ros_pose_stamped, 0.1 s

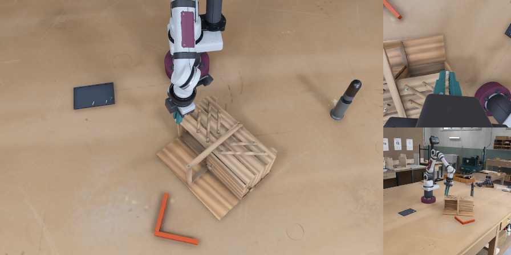R 326 -64 178, -14 -11 -98, -90 -40 17, 6. Camera 879 -82 1090, -49 5 -87, 13 99 -1
pose: {position: {x: 0.3256, y: -0.0636, z: 0.1779}, orientation: {x: 0.835, y: -0.544, z: -0.030, w: 0.084}}
gripper: {position: 0.0061}

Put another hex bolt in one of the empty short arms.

pose: {position: {x: 0.3417, y: -0.0179, z: 0.1781}, orientation: {x: 0.811, y: -0.577, z: 0.027, w: 0.091}}
gripper: {position: 0.0033}
